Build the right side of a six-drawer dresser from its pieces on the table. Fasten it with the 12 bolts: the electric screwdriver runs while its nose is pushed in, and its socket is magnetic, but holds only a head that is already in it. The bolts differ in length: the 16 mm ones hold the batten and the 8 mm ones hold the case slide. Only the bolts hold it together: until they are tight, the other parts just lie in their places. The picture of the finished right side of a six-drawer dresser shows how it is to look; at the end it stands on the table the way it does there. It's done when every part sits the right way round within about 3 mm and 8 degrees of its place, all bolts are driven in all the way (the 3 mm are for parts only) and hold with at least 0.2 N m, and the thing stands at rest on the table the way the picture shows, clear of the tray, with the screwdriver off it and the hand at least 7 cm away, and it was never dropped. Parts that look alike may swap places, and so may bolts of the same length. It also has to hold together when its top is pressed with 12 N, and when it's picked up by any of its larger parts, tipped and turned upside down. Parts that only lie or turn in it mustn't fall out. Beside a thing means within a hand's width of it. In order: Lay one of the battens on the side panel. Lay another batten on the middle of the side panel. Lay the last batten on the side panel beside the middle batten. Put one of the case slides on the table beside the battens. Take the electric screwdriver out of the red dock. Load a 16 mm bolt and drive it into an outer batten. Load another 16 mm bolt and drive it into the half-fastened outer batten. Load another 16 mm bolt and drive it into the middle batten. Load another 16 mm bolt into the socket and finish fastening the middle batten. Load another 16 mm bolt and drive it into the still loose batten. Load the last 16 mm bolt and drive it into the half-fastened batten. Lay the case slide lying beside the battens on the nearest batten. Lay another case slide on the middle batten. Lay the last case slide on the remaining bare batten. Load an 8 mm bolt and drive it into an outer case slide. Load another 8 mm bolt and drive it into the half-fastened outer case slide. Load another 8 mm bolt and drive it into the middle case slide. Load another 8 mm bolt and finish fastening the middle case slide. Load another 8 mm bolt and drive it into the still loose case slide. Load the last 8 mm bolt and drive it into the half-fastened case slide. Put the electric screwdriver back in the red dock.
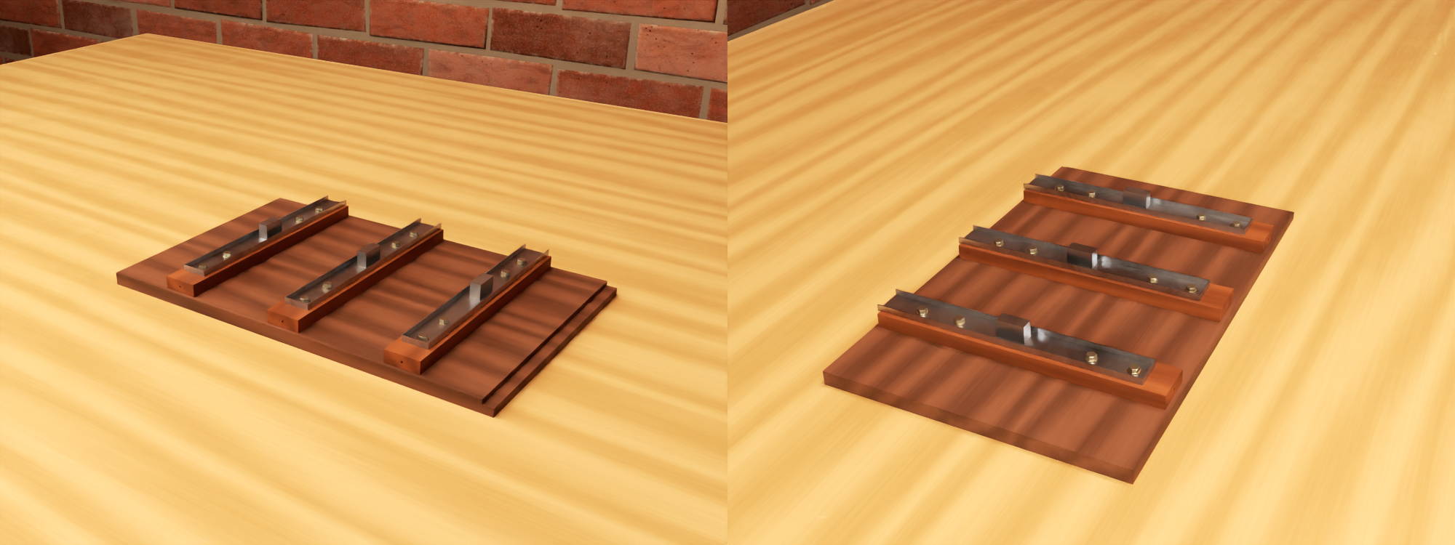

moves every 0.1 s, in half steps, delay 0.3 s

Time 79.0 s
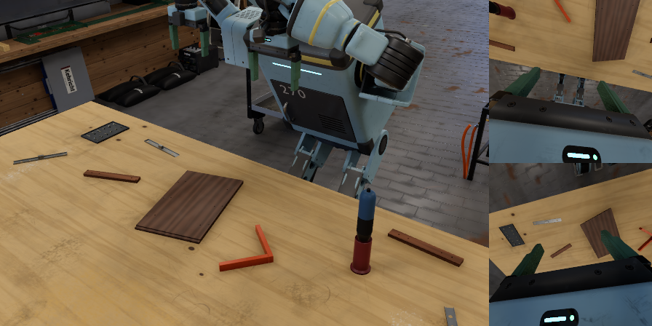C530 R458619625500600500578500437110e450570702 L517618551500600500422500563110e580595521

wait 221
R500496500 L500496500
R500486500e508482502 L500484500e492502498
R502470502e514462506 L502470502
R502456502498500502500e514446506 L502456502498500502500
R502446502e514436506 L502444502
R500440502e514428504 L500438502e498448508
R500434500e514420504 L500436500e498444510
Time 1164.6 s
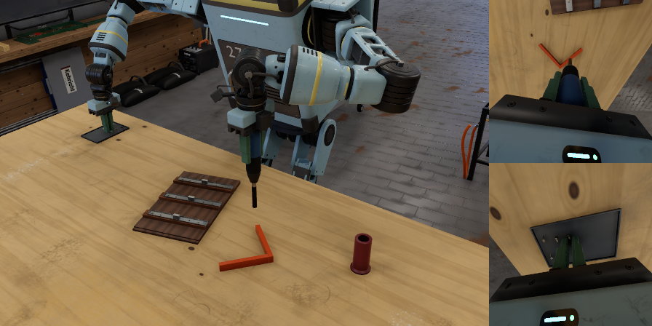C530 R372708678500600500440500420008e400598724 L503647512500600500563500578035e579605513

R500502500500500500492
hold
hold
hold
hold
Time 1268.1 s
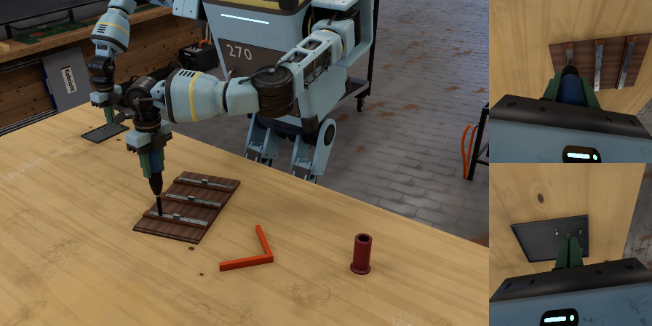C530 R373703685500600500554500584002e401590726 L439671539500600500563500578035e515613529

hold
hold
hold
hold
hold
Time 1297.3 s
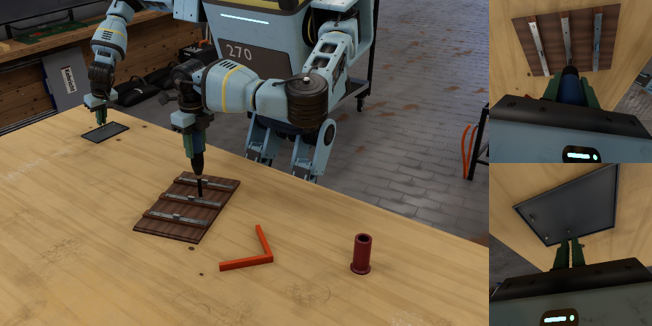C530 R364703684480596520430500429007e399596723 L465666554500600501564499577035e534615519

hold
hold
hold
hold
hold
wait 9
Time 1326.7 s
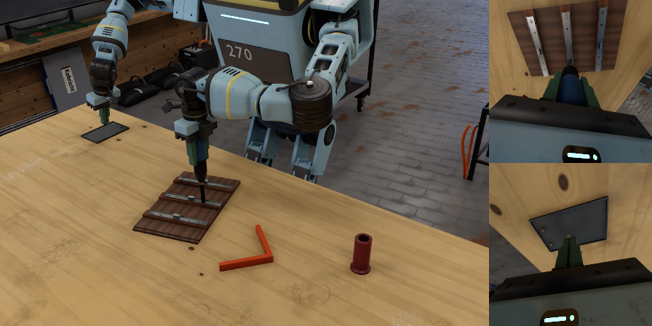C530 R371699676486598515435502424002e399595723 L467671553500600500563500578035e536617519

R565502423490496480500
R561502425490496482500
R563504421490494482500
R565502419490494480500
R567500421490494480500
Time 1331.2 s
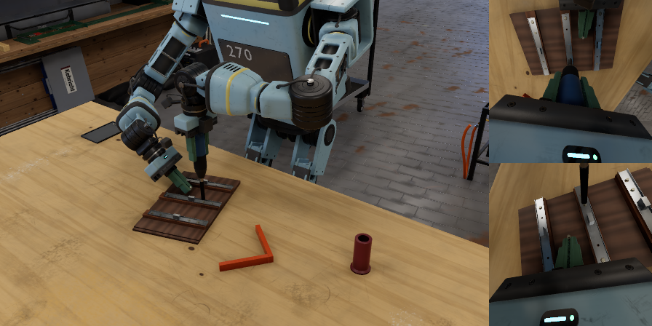C530 R456705569566570471460500409002e414660661 L467668553500600500563500578035e536615518

hold
hold
hold
hold
hold
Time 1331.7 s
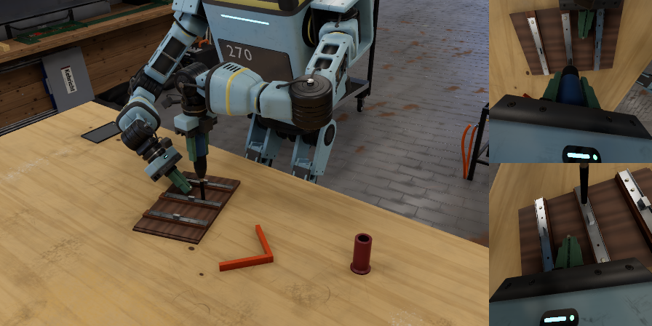C530 R456705569566570471460500409002e414660661 L467668553500600500563500578035e536615518

hold
hold
hold
hold
hold
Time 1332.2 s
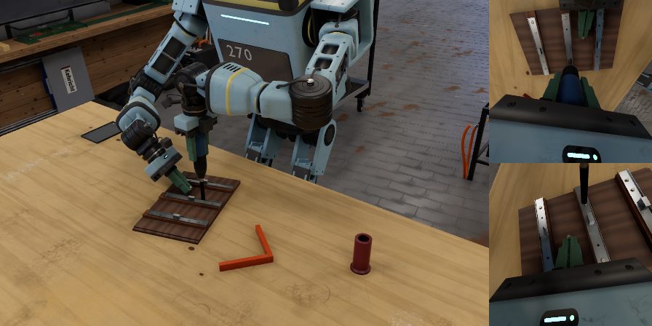C530 R456705569566570471460500409002e414660661 L467668553500600500563500578035e536615518

hold
hold
hold
hold
hold
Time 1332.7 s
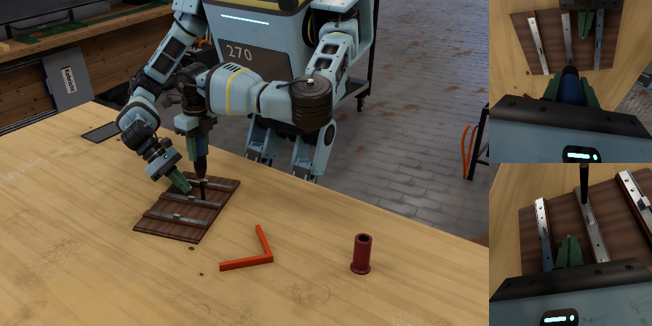C530 R456705569566570471460500409002e414660661 L467668553500600500563500578035e536615518

hold
hold
hold
hold
hold
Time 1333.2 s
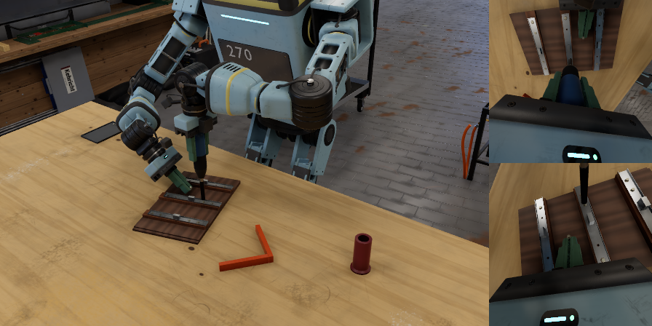C530 R456705569566570471460500409002e414660661 L467668553500600500563500578035e536615518

hold
hold
hold
hold
hold
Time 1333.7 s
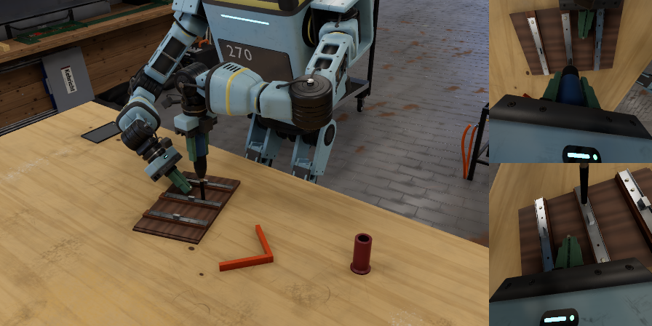C530 R456705569566570471460500409002e414660661 L467668553500600500563500578035e536615518

hold
hold
hold
R498512500
R498506500 L498490498500502500500
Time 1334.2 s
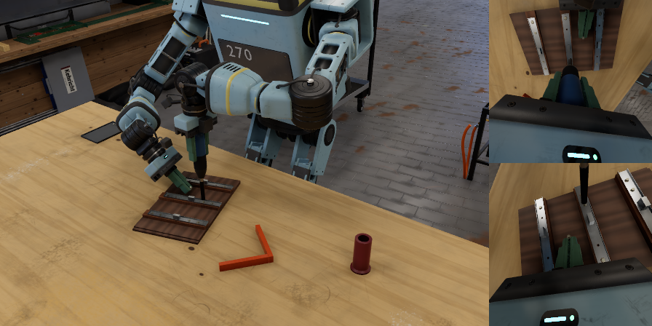C530 R456705569566570471460500409002e414660661 L467668553500600500563500578035e536615518

R496496498500500500500 L496478500
R494478494498500496500 L490462506500510500500
R490460488496500490500 L482452512500520500500
R486454480494500484500 L468440518500532500500
R484454472490500476500 L456436525500544500500
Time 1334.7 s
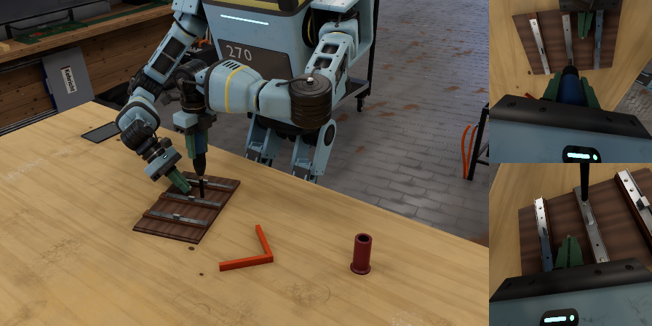C530 R455703568566569470460500409002e414660661 L466664553500600500566500575035e535613518

R484456470490500476500 L450438529498550500500
R486464474490500478500 L450444529498550500500
R490474482492500484500 L458460525500544500500
R496486490496500492500 L468476520500532500500
R498492496 L480488512500518500500
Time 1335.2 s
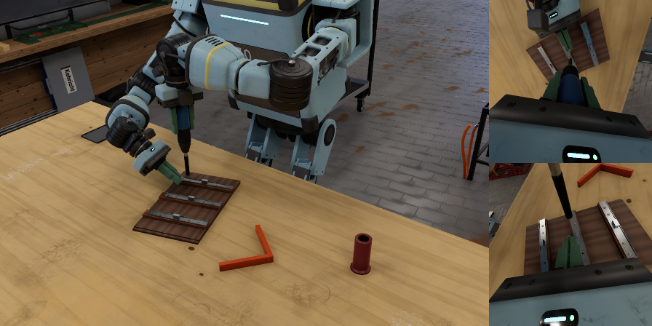C530 R451691561578552466460500408002e414659657 L454648560500600500590500544035e521604523

L492496504500508500500
L500502500
R500500500
L500500500
hold
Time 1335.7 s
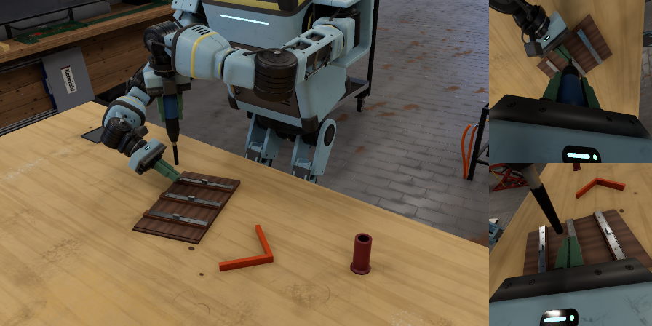C530 R450689560580549465460500408002e414659656 L450645563500600500596500528035e516602526

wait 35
R500498502
R498492506500502498500
R498488510
R498484510
R498482510
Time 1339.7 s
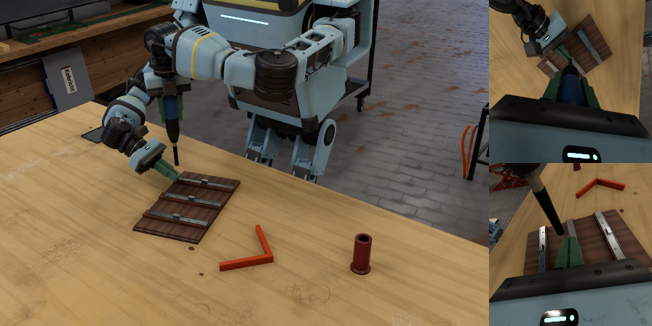C530 R450688560580549465460500409002e414659656 L450645563500600500596500528035e517602526

R496484508
R498488504
R500492502
R502494502
R502494500
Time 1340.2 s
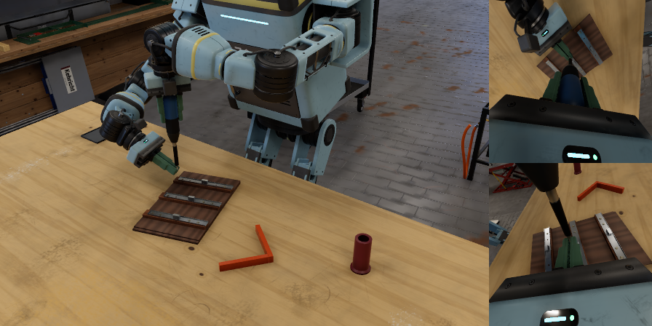C530 R449684563580548464459500409002e412658659 L450645563500600500596500528035e517602526

R500496500
R498496498
R498498496
R502498496
R504500500
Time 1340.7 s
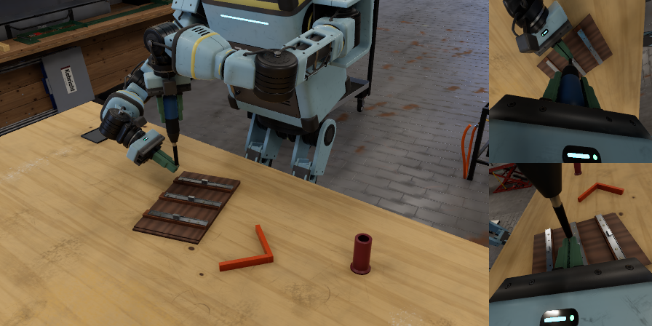C530 R449683563580549464459500409002e411657659 L450645563500600500596500528035e516602526

R504500504
hold
R500500504
R498498504
R496498502
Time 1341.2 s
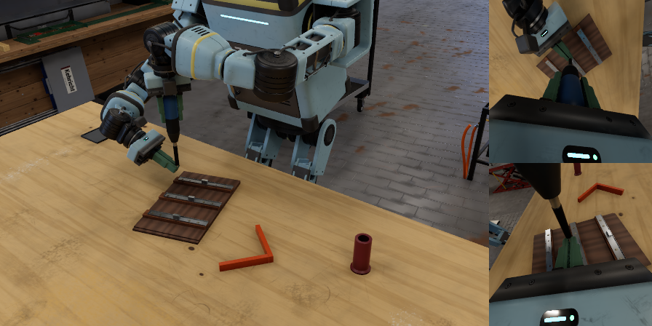C530 R450683563580548464459500409002e412658659 L450645563501600500596499528035e516602526

hold
R498500498
R500500496 L500500498498492500500e502492500
R502500498 L500498498498468500500
R502498502 L498496498500446500500
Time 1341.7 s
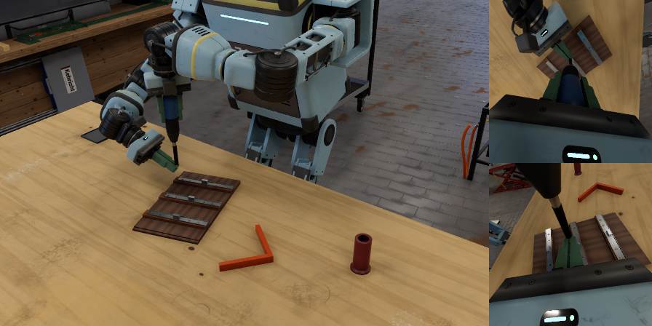C530 R449683563580548464459500409002e411657660 L450645563500600501596500528035e517602526

L498500500500436500500
L498498500498436500500
L498496498498436500500
L498496498500436500500e498496500
L498498498500436500500
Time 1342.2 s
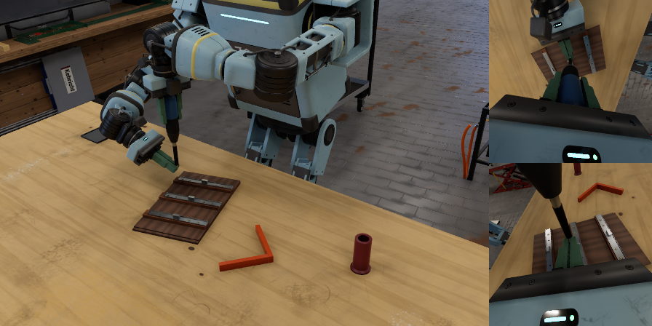C530 R450683563580548464459500409002e412657659 L449645563500600500573500569035e516602527

L498498498500436500500
L498498498500438500500
L500500498500446500500
L502500500500468500500
hold
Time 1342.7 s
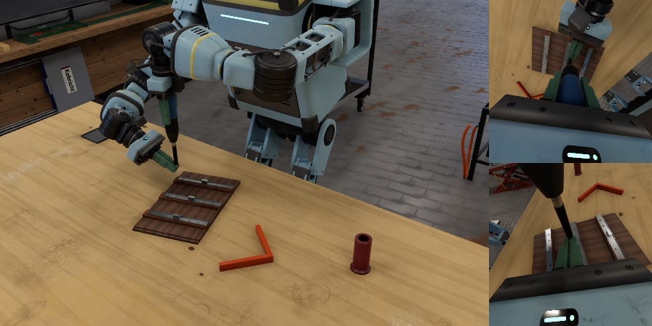C530 R450683563580548464459500409002e412657659 L449645562500600500520500598035e516603527

hold
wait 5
R500498498
R500496496
R502496496
hold
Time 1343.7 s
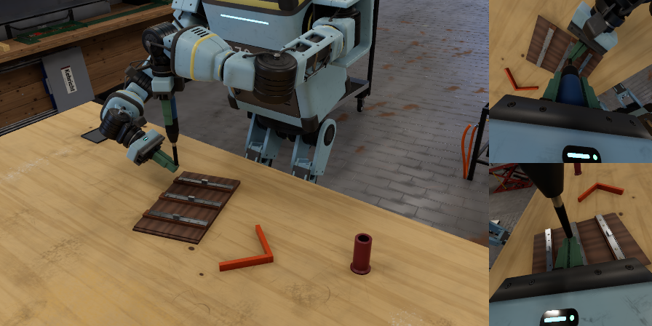C530 R450683563580548464459500409002e412657659 L449645562500600500506500600035e516603527

R502496502
R500498504
R498498502
R496498500
R496498498
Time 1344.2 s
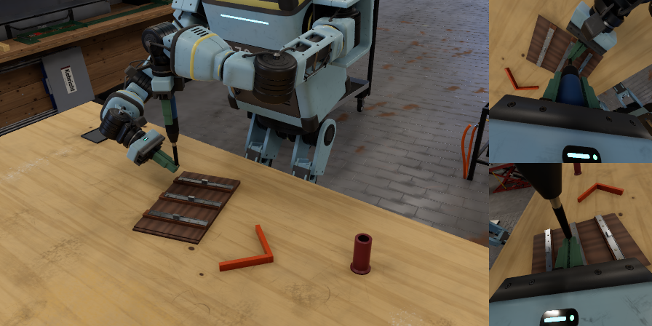C530 R450683562580549464459500409002e412657659 L449645562501600500507500600035e516603527

R498498496
R500498496 L500500500
R502498496
R502498500
R504498502
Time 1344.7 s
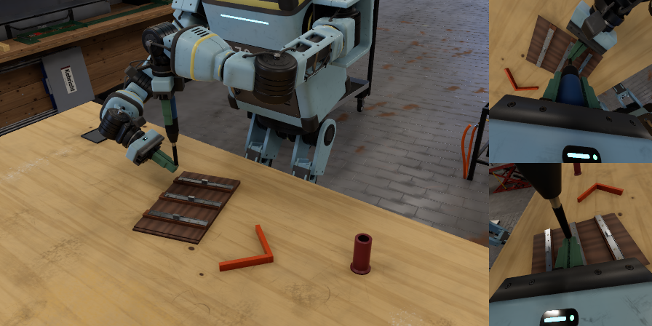C530 R449683562580549464459500409002e412657659 L449645562500600500506500600035e516603527

R502498502 L500500502502520500500
R498498502 L500500504502546502500
L500500504500560502500
L502500502500564500500e502492498
L502500502500564500500
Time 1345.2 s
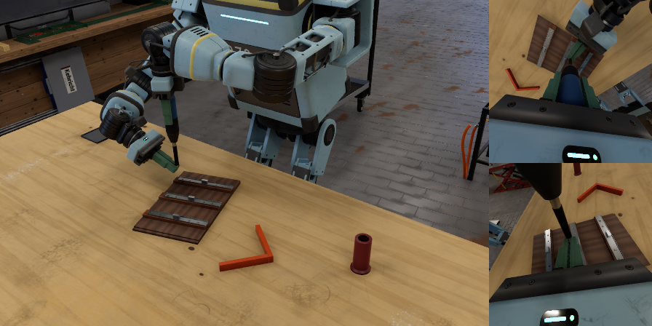C530 R450682562580549464459500409002e412657659 L449645562501600500517500598035e516603527

L502500502500564500500
L502500502500564500500
L502500502502566500500
L502500502502564500500
L502500502500564500500
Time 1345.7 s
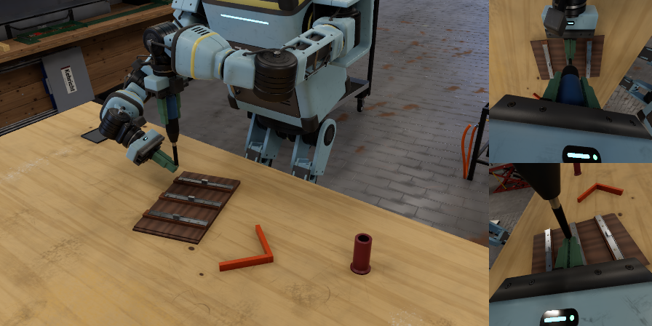C530 R450682562580549464459500409001e412657659 L449645563500600499570500571035e516602526

L502500502500544500500
L500498500502518500500
L500500500e502494498
hold
L500500502500500500500
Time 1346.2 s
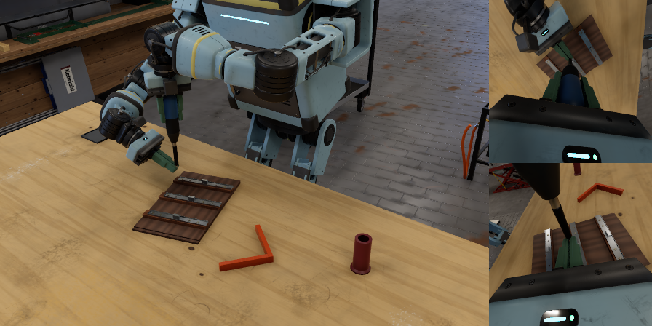C530 R449682562580549464459500409001e412657659 L450645563500600499596500528035e517602526

hold
hold
hold
hold
R500500500
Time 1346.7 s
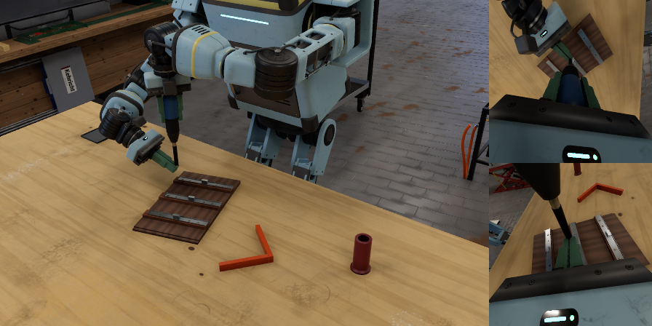C530 R449682562580549464459500409001e411657659 L450645563500600499596500528035e517601526

R500504500
R502506500
hold
hold
hold
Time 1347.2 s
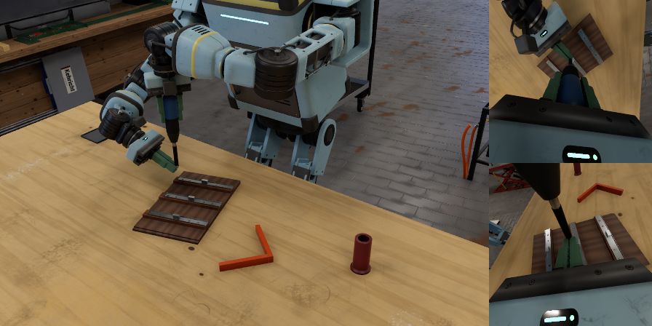C530 R449683562580548464459500409001e412657659 L450645563500600499596500528035e517601526

hold
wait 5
R500498500 L500496500500496500500
L500496500500478500500
L500498500500458500500
L498498500500448500500
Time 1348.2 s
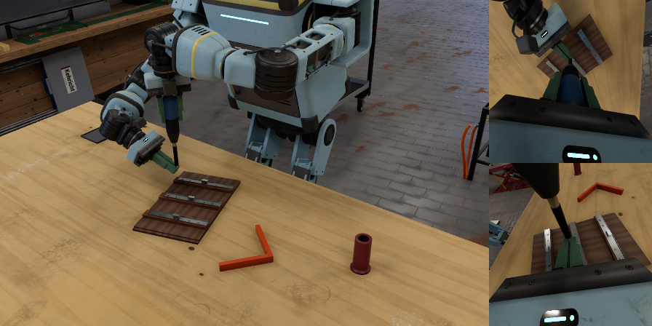C530 R450683562580548464459500409002e412657659 L450645563500600500596500529035e517601526

L498498500500444500500
L498498500500444500500
L498498500500448500500
L498496500500466500500
hold
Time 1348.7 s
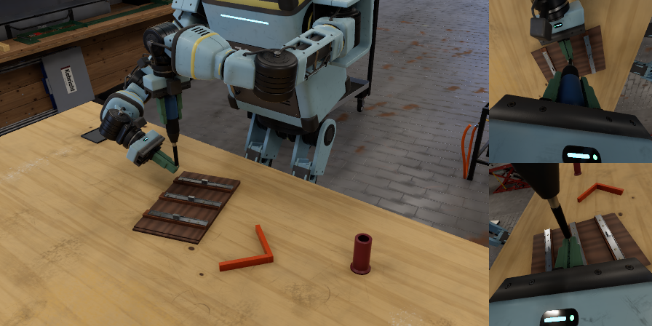C530 R450683562580548464459500409002e412657659 L450646563500600500572500569035e516602526

hold
hold
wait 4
R500498502
R498496502
hold
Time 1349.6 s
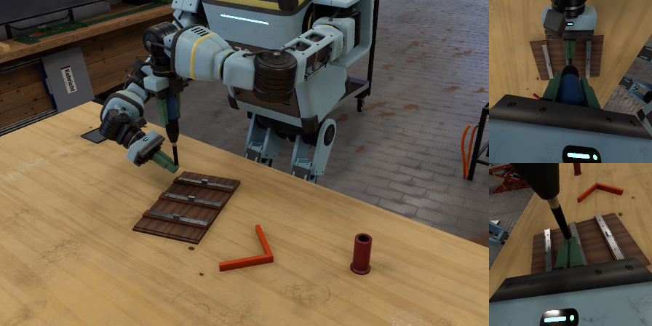C530 R450683562580548464459500409002e412657659 L449645563500600500561500579035e516603527

R498498498
R500498496
R502498498
R504500502
R502500504
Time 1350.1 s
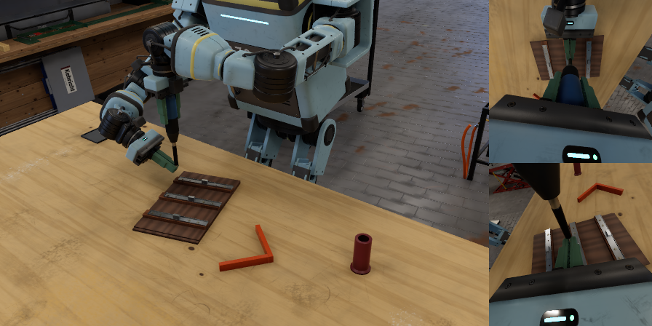C530 R449682562580548464459500409002e411657659 L449645563500600500561500579035e516603527

R500500504
R498500504
R496500502
R496500500
R498498496
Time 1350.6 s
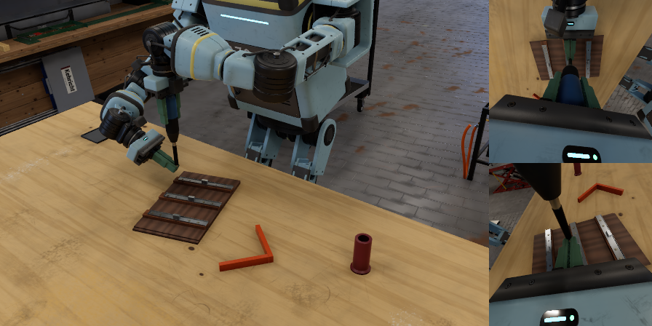C530 R450683563580548464459500409002e412657659 L449645563500600500561500579035e516603527

R502498496
L502498500500510500500
R502500500 L502498502500534500500
R500500502 L502498502500556500500e502492498
R500500502 L502498502500564500500
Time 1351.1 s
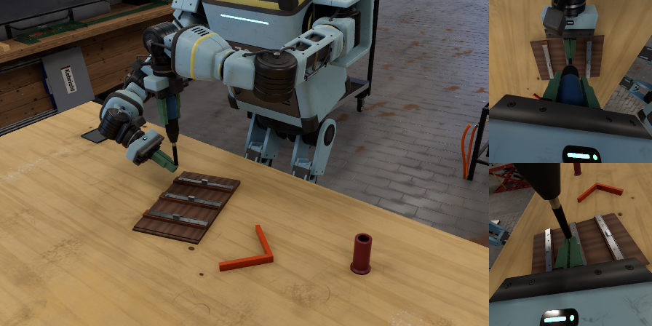C530 R449682562580548464459500409002e411657659 L449645563500600499564501577035e516603527

L502498500500564500500
L502498500500564498500
L502498500500564500500
L504498500500564500500
L504496500500564500500
